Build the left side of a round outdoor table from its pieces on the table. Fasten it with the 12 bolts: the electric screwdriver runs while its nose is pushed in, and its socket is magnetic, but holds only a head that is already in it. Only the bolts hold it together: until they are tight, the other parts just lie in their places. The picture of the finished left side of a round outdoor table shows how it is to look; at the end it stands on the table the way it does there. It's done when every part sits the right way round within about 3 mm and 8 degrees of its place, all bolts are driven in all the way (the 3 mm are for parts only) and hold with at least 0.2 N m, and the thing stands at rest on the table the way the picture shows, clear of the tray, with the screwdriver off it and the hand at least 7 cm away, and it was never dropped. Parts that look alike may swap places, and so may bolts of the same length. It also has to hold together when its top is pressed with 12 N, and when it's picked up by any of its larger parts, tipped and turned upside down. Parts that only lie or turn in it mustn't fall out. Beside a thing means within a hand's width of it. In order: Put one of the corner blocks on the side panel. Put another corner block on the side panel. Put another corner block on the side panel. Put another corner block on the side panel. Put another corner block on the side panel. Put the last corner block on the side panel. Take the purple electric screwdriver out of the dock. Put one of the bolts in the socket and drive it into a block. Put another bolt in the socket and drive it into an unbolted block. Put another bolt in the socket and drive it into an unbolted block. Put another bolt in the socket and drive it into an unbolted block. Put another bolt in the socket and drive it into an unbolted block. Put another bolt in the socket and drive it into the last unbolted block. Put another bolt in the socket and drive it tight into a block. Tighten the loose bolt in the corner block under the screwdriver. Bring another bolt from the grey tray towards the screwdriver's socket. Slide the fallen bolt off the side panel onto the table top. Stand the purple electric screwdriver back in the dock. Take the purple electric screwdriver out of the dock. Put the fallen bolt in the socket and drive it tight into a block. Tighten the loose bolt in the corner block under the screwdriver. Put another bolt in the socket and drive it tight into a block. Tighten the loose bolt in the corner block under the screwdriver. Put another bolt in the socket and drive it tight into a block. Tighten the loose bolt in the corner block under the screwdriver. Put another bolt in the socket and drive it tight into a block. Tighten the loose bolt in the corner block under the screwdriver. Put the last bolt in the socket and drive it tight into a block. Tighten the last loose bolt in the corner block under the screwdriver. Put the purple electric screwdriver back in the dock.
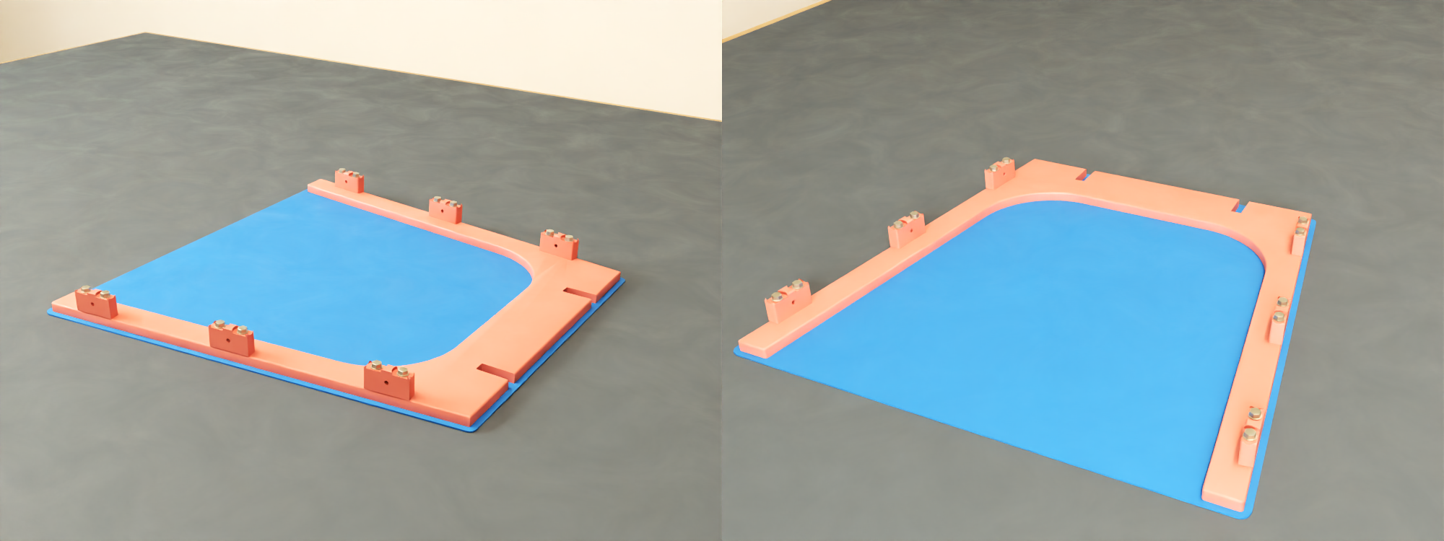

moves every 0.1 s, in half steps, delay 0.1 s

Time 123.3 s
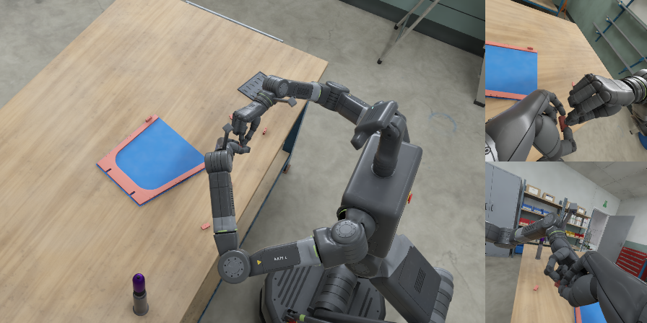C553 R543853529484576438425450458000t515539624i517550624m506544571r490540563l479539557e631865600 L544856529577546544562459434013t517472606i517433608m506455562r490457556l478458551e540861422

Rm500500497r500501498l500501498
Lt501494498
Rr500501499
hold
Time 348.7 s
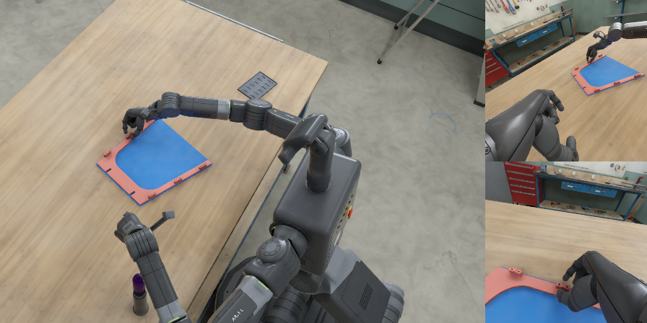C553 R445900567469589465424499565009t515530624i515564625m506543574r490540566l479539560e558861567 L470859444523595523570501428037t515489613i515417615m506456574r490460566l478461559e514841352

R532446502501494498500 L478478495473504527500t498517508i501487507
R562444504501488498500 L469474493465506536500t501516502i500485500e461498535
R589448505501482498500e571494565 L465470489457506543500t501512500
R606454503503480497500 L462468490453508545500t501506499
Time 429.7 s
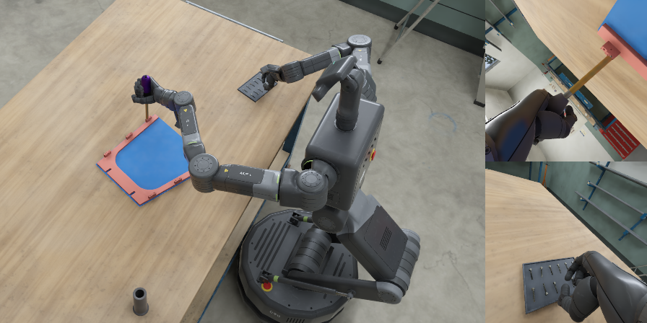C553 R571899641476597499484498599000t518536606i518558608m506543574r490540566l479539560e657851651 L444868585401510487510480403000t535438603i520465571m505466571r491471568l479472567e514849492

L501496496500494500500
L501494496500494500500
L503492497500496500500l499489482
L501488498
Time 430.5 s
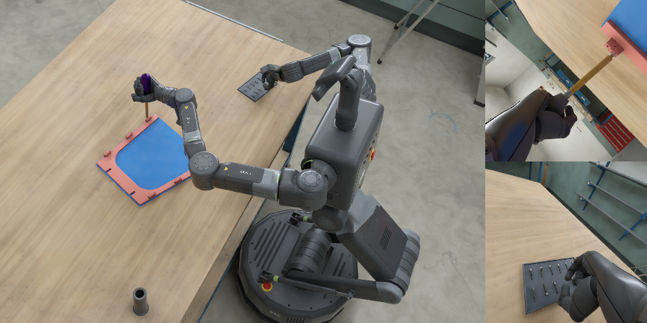C553 R571899641476597499484497599000t518536606i518558608m506543574r490540566l479539560e657851651 L444866584402510483515480403000t535438603i520465571m505466571r491471568l479472567e514848494

hold
hold
hold
hold
hold
Ll498489481
hold
hold
hold
hold
L501496498
hold
Lr499487481
hold
Ll499489481
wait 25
Lr498487482
hold
hold
hold
hold
hold
hold
hold
hold
hold
hold
Lr499487481
Lm500489484
hold
hold
hold
hold
hold
hold
hold
hold
hold
Ll498489481
hold
hold
hold
Lm499489484
hold
hold
hold
hold
hold
hold
Ll499489481
hold
hold
hold
hold
hold
hold
hold
Lm500489484
hold
hold
Lr498487482
hold
Li501492485
hold
hold
hold
Ll498489481
hold
hold
hold
hold
hold
hold
Ll499489481
hold
hold
hold
hold
hold
hold
hold
hold
hold
Lr499487481
hold
hold
hold
hold
hold
hold
hold
hold
hold
hold
Li501491486
hold
hold
hold
hold
hold
hold
hold
hold
Ll498489481
hold
hold
hold
hold
hold
hold
hold
hold
Ll499489481
hold
hold
Lr498487482
hold
hold
hold
hold
hold
hold
R500498497t499496500i499504500
R497506497t499492502i499507500
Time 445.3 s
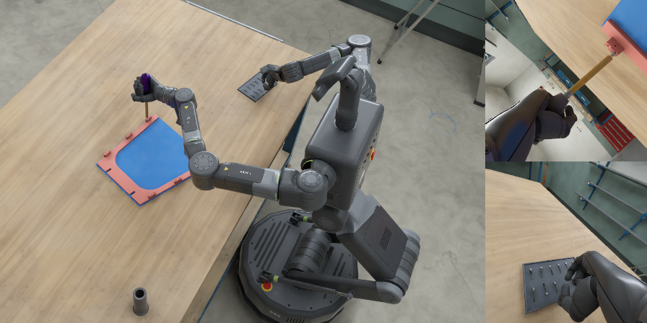C553 R570899641476597499484498599000t518536606i518558608m506543574r490540566l479539560e657851651 L444866584402510483515480403000t535438603i520465571m505466571r491471568l480472567e514848494

R493512496
R491516495t500496500
R491516495
R493512496
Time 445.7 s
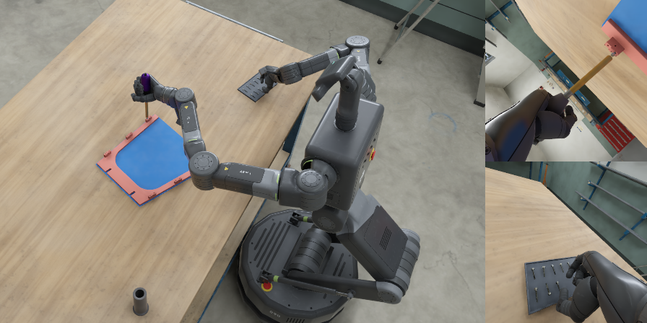C553 R569902640476597499484498599010t517529608i518565608m506543574r490540566l479539560e656853651 L444866584402510483515480403000t535438603i520465571m505466571r491471568l480472567e514848494

R496508499
R498504499
R500502497
R501504496 Ll498489481
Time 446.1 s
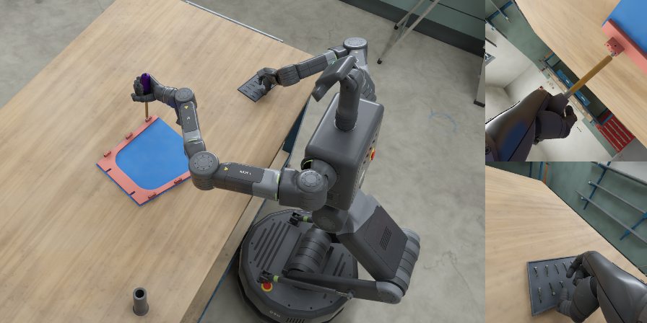C553 R568904640476597499484498599010t517529606i517565608m506543574r490540566l479539560e654854651 L444866584402510483515480403000t535438603i520465571m506466571r491471568l480472567e514848494

R500508497
R500510497
R500510497
R501508498
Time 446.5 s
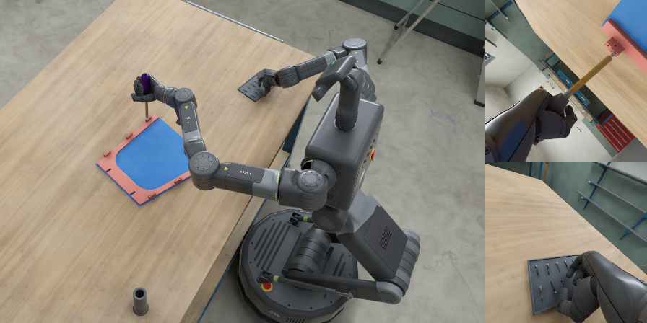C553 R568906640476597499484498599010t517529606i517565608m506543574r490540566l479539560e654855650 L444866584402510483515480403000t535438603i520465571m505466571r491471568l479472567e514848494

R501508498
R501510498 Lr499487481
R501512496 Ll499489481
R500514497t500499501
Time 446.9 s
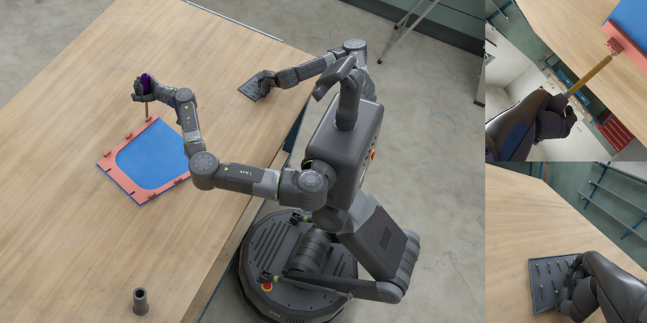C553 R568907640475597498484498599010t518529606i517565608m506543574r490540566l479539560e654856650 L444865584402510483515480403000t535438603i520465571m505466571r491471568l479472567e514848494

R500516497t500499501i500499500
Rt500501501i500497499m500500499r500500499l500500499
R501514498t500503500i501495498m500500497r500500497l500500497 Li501492485
Rt500505500i501494497l501500497
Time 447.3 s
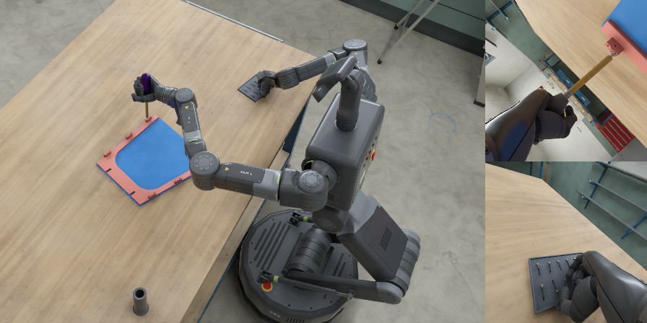C553 R568907640475597498484498599008t518530604i518564608m506543574r490540566l479539560e654856650 L444866584402510483515480403000t535438603i520465571m506466571r491471568l480472567e514848494

Ri501495498m500500497r500500497
Rt501505500m500500497r500500497l501501497
Ri500498500m500500497
Rt500505500i500498500m500500497r500500497
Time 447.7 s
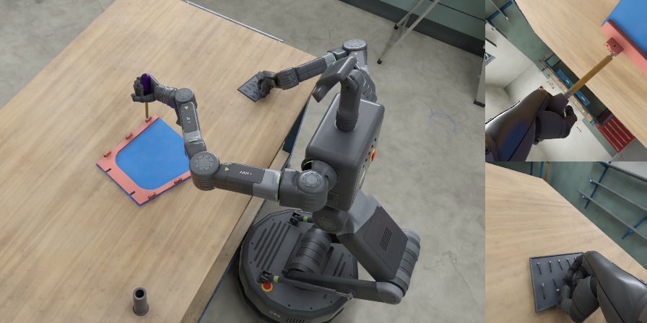C553 R567908639475597497484498599003t518533603i519559605m506543571r490540563l479539557e654856650 L444866584402510483515480403000t535438603i520465571m506466571r491471568l480472567e514848494

Rt500503501i500499501m500500497r500500497l500500498
Rt499504501i500497500m500500497l500500498
Rt499504500m500500497r500501498l500500498
Rt499505500i500497499m500500497r500501498l500501498
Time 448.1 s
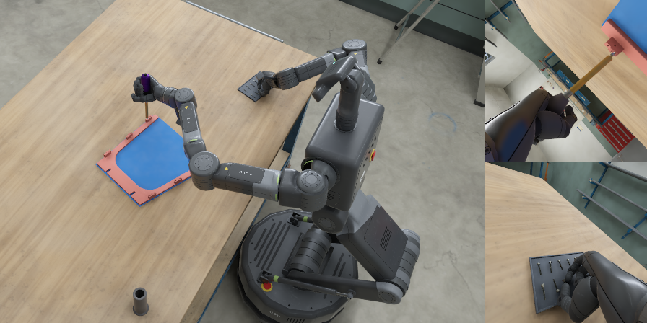C553 R567908640475597498484498599000t519536604i519557606m507543567r490540559l479540553e654856650 L444866584402510483515480403000t535438603i520465571m506466571r491471568l480472567e514848494

R501498498500500500500t499505499i500497499m500501498
Ri500498500r499501499l500501499
Rt499504499i500498500m500501499r499501499l500501499
Ri500498500m500501499r500502499
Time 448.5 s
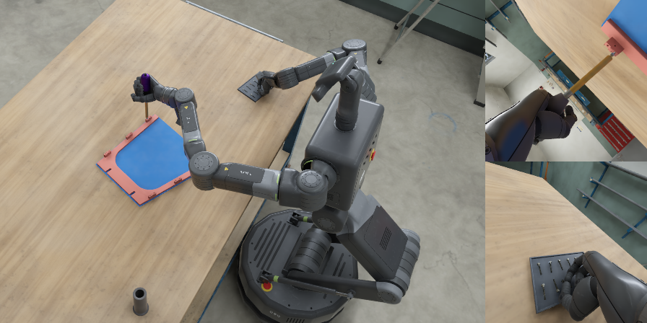C553 R567908640476597497484499599000t518539604i519554605m507544564r490541557l479541552e654856650 L444866584402510483515480403000t535438603i520465571m506466571r491471568l480472567e514848494

Rt500504499i500497499r500502499
Rt500502500i500498500
R503502500t500501500i500499500
R504508501503500500500i500500499r500499500
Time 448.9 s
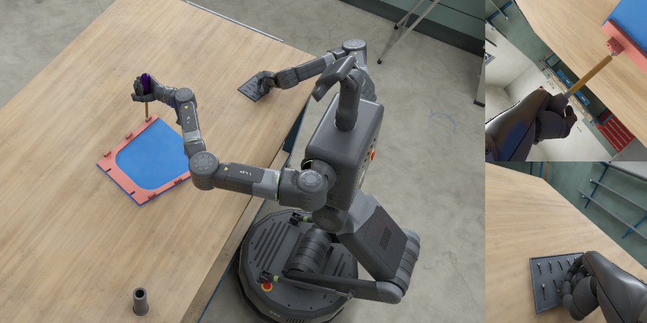C553 R567908640475597497484499599000t518540604i519554606m507545563r490543556l478542551e654856650 L444866584402510483515480403000t535438603i520465571m506466571r491471568l480472567e514848494

R506514499506500499500t500499500i500501500
R506514499t500498500i500502500
Rt499500500i500501500
Rt499499501
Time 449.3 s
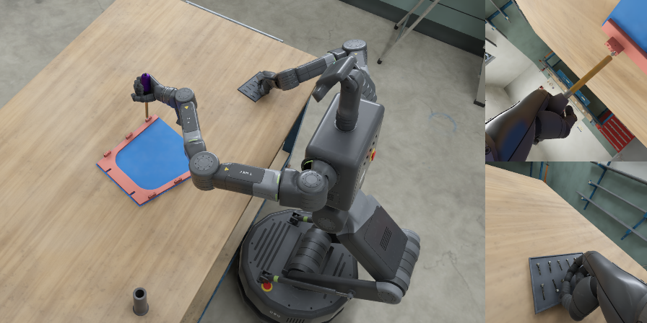C553 R568908640475597499484497599000t519540604i519554606m507545563r490542556l478542551e654856650 L444865584402510483515480403000t535438603i520465571m506466571r491471568l480472567e514848494

Rt498498502i500501501m500499512r500498510l501498509
Rt497498504i499501502
Rt498500503i500499502
Rt498503502i500497501
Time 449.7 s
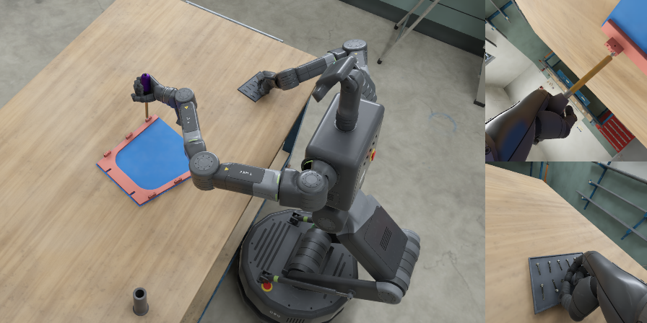C553 R568908640475597499484497599000t520539604i519555606m507543568r490540561l479540555e655856650 L444866584402510483515480403000t535438603i520465571m506466571r491471568l480472567e514848494

Rt498504501i500496500
Ri500497500 Lr498487482
Rt499502499i501497499m500500499r500500499l500500499
Rm500500498r500501498l500500498
